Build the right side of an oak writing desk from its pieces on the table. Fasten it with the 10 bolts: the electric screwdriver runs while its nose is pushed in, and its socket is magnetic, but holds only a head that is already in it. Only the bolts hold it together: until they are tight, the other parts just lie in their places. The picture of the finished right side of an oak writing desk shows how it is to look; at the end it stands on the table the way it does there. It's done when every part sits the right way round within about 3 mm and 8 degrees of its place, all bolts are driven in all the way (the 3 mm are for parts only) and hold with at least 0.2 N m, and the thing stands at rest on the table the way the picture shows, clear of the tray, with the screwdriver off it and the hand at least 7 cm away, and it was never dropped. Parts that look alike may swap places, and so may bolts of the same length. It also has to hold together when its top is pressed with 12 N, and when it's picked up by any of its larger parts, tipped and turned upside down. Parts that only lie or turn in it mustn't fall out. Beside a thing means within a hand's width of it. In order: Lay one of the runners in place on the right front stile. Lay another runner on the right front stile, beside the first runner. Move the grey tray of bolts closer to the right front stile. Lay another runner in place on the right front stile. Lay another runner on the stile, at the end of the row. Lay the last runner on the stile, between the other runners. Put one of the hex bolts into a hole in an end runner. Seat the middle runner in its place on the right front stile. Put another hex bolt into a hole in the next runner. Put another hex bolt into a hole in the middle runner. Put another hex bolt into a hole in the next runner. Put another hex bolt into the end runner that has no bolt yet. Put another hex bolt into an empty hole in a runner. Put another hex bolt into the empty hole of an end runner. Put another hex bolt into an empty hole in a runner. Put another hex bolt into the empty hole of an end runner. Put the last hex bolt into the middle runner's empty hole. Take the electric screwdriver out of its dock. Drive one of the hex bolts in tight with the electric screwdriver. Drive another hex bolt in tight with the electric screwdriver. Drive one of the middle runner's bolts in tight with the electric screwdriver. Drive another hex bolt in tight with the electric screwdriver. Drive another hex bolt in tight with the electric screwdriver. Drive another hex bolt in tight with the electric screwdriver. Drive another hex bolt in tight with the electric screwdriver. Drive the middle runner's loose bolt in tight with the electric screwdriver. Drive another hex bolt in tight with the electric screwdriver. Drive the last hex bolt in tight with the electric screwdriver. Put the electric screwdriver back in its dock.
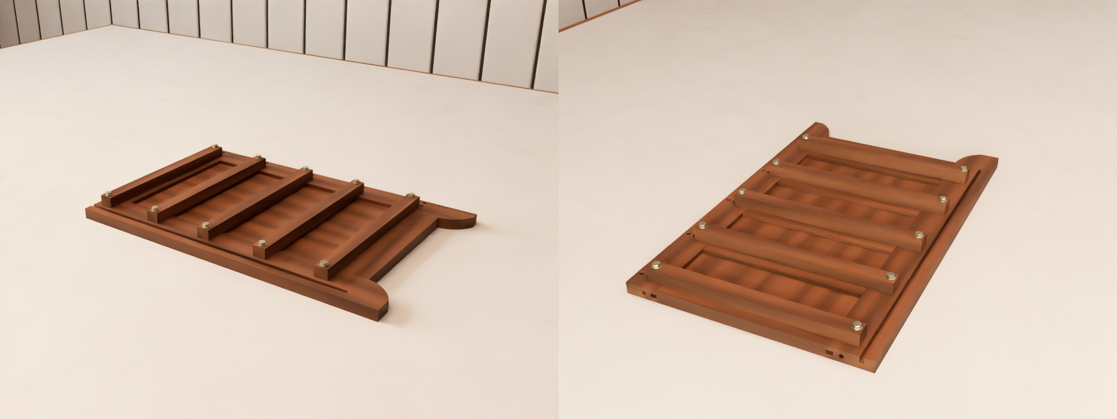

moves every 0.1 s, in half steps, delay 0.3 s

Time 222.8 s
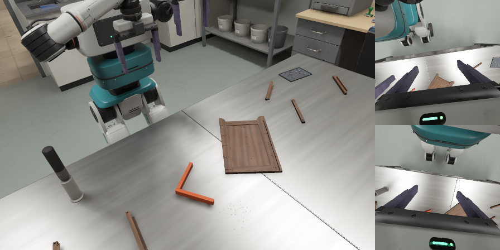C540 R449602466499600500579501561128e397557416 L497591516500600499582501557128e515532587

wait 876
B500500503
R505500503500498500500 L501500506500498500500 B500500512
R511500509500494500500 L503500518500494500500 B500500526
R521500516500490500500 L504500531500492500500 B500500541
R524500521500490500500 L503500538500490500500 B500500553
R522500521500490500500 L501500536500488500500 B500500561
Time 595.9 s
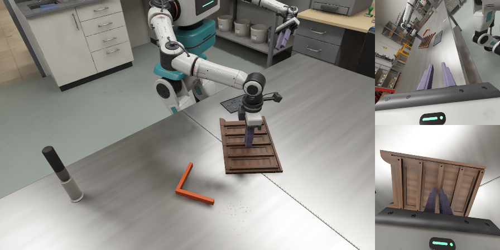C540 R545672424501600502500502400011e479592456 L615646582458540418447563558027e586599679

R500500500
hold
hold
hold
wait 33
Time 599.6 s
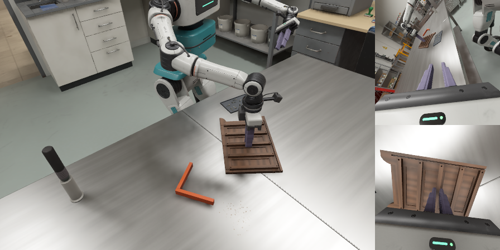C540 R545672424501600502500502400011e479591456 L615646581458540418447562558027e586599679

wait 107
R500502500500500500514
hold
R500500500
R500486503499498498500
R500464503500498497504
R501448520501496489500
R500442546502494480500
R498450568503492478500
R497464587504492476500
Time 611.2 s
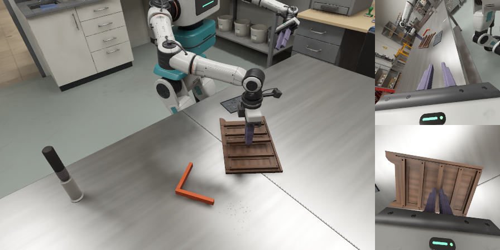C540 R545665426505600502502502400015e474589455 L615646581458540418447562558027e586599679

R498478598505490473500
R497486602505490473500
R497492602505490473500e433486509
R499496602506490472500
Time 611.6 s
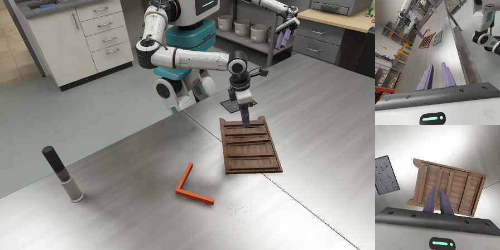C540 R544657441521598504508502400015e460587454 L615646581458540418447562558027e586599679

R498500604507490474500
R497504602506490475500
R498506598505490473500
R499508592503492475500
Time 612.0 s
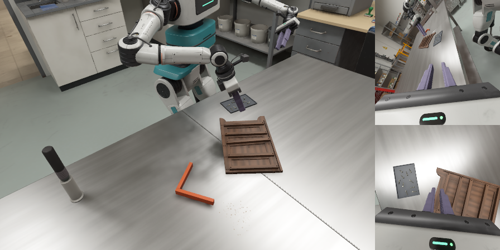C540 R543655466542590509517502401015e442584456 L615646581458540418447562558027e586598679

R497514584503492478500
R495520575504492479500
R497526561505492481500
R496532549505494483500
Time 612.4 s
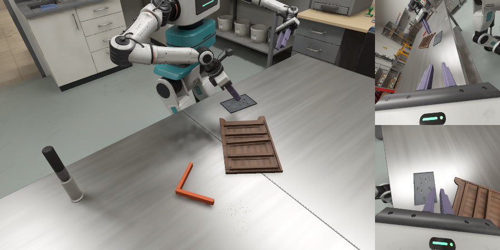C540 R542657485556582513522500403015e436584458 L615646581458540418447562558027e586598679

R496534534502494486500
R498536520500494487500
R499536508501496492500
R500532503502498496500
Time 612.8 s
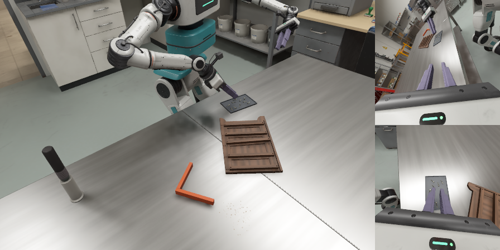C540 R541664498566572519528499404015e433588460 L615646581458540418447562558027e586598679

R500524500
R500518500
R500510500
R500504500
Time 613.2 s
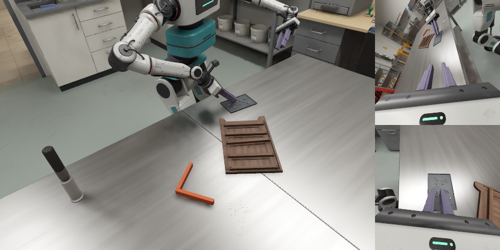C540 R541671499569569521530498405015e434591460 L615646581458540418447562558027e586598679

hold
hold
hold
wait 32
R500500500500500500485
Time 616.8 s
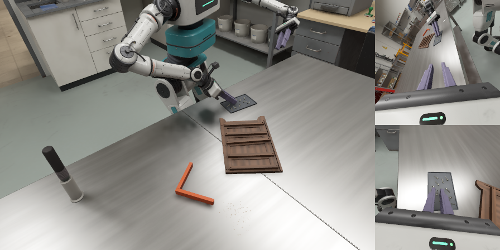C540 R541672499569569520530498405015e434592461 L615646581458540418447562558027e586598679

hold
hold
hold
hold
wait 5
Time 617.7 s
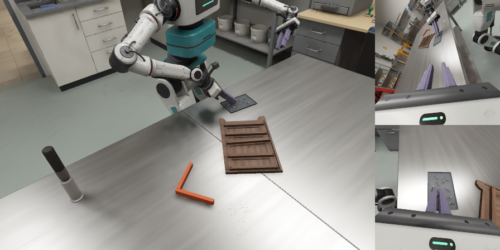C540 R541672499569569520530498405006e434592461 L615646581458540418447562558027e586598679

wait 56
R502482499498498501500
R500460497495496504500
R502448480487492510500
R507444461480484513500
R512454447478480517500
R516466436476480519500
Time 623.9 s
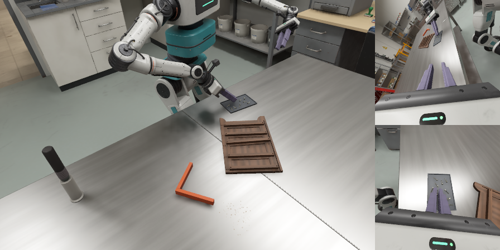C540 R541667498567572520532496405006e434588460 L615646581458540418447562558027e586598679

R518478430476480519500e539492485
R517486425476480519500
R516490424475480517500
R516494424475480517500
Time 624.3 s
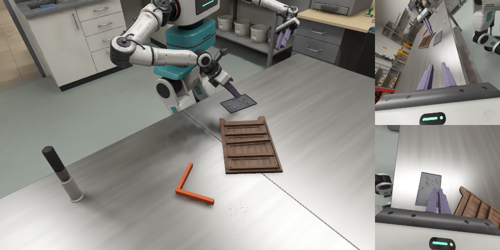C540 R544658487556581516545486412006e437585458 L615646581458540418447562558027e586598679

R515496422474482518500
R516498424475482520500
R518498422474482518500
R519498424475482517500
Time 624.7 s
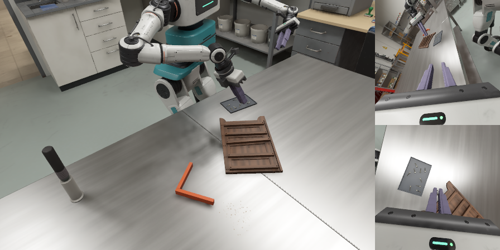C540 R548655469541591507562478425006e449584455 L615646581459540418447562558027e586599679

R517500425475480517500
R516502426474480518500
R515502425474482518500
R515502425475482517500
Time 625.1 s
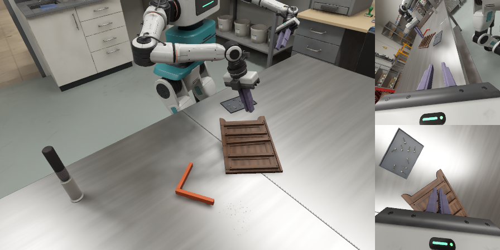C540 R551655454529596496574475437006e458584453 L615646581459540419447562558027e586599679

R516502424475480517500
R516502424474480518500e551490506
R516502424474482518500
R516502424475480517500
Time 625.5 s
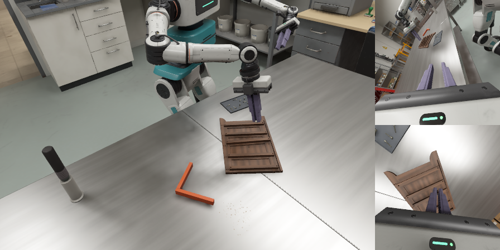C540 R555655437517597482586476454006e469584453 L615646581458540419447562558027e586599679

R516504424475480517500
R516504424475480517500
R516508426475480517500
R514512430474482515500
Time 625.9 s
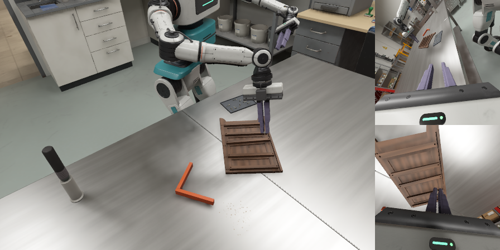C540 R559656418506593464595483474006e483583456 L615646581458540419447562558027e586598679

R511518440476484514500
R510524451480484513500
R507530467486488508500
R505534481491492505500
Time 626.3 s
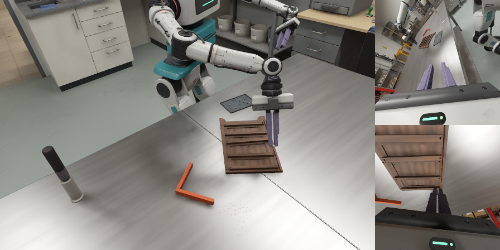C540 R562658403501585448599493490006e493585459 L615646581458540419447562558027e586598679

R504530492
R502522499
R500512500
hold
